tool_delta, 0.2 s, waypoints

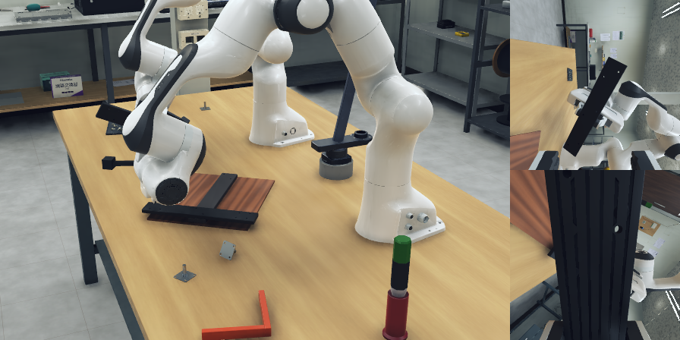R -279 607 1762, 22 31 -93, 51 -85 -16, 47. L -289 588 1546, -37 0 93, 0 -100 0, 62. Camera 789, 0 39 92, 100 1 0

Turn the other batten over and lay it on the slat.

R462525581472505538490 L501499501
